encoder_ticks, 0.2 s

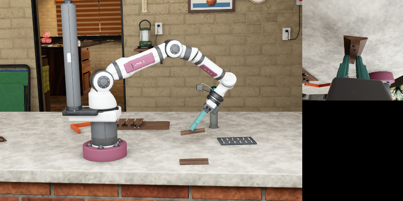R joints 67 63 63 -26 109 -15, 184 -337 66, -8 60 -80, -100 -1 9, 13. Camera -1460 -347 487, 98 11 -18, 11 -99 -2
2815,2762,2770,1756,3289,1883,13

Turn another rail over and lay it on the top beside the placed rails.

2765,2687,2859,1795,3156,2047,8
